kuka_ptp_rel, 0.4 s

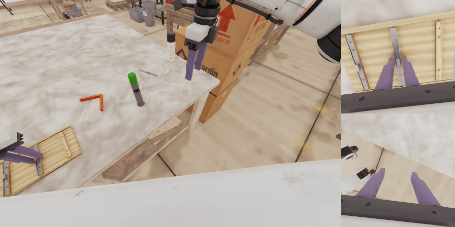R joints 100 27 -86 78 -83 99 2, 532 -142 267, 1 2 -100, 77 -64 0, 70. L joints 39 94 -66 94 -88 63 -146, 324 570 31, 0 -1 -100, 56 -83 1, 22. Torso joints 354. Base. Camera 141 -7 551, 56 -6 -82, -11 -99 0

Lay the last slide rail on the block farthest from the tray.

R: PTP_REL {A1 0.00, A2 0.03, A3 0.00, A4 0.05, A5 0.00, A6 -0.01, A7 0.02}
L: PTP_REL {A1 1.22, A2 2.04, A3 1.93, A4 1.82, A5 0.99, A6 3.15, A7 0.05}
L: GRIP(61.7)
